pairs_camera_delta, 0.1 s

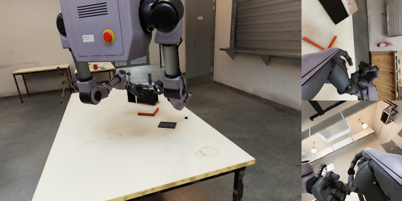R 20 -92 1319, -91 -6 40, 23 -90 38, 8, tips 15 29 108, 22 58 109, 5 45 62, -12 43 56, -28 40 51. L 0 -74 1316, 92 7 -39, -33 -43 -84, 20, tips 15 -22 108, 23 -70 110, 5 -44 74, -11 -40 66, -27 -38 60. Base. Camera 591, -7 -94 -33

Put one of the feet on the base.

R: grip=-8 thumb thumb_x=+2 thumb_y=+9 thumb_z=-3 index index_x=-1 index_y=-8 index_z=-4 middle middle_x=+0 middle_y=+0 middle_z=+0 ring ring_x=+0 ring_y=+0 ring_z=+0 little little_x=+0 little_y=-1 little_z=+0 | L: position x=+4 y=-3 z=+0 thumb thumb_x=+0 thumb_y=+0 thumb_z=+0 index index_x=+0 index_y=+0 index_z=+0 middle middle_x=+0 middle_y=+0 middle_z=+0 ring ring_x=+0 ring_y=+0 ring_z=+0 little little_x=+0 little_y=+0 little_z=+0 | base forward=+0 left=+0 turn_left=+0.0
